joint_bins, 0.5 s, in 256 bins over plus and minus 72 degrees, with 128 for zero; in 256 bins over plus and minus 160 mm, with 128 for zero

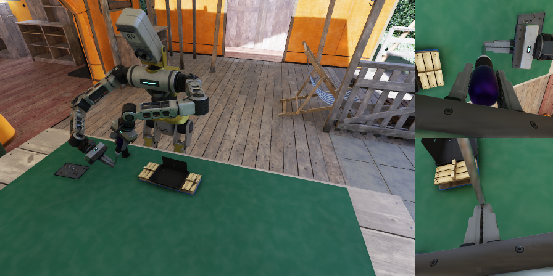R joints 54 39 -70 82 -66 55 -72, 474 -57 85, -3 81 -59, 100 3 -1, 2. L joints 96 31 -93 93 -73 66 47, 472 26 232, 2 -44 -90, -22 -88 42, 35. Torso joints 404. Base. Camera 1111 638 852, -78 -23 -59, -30 95 2

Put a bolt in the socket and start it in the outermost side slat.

128 128 128 128 128 128 128 0 127 128 128 128 127 127 129 0 128 128 128 128
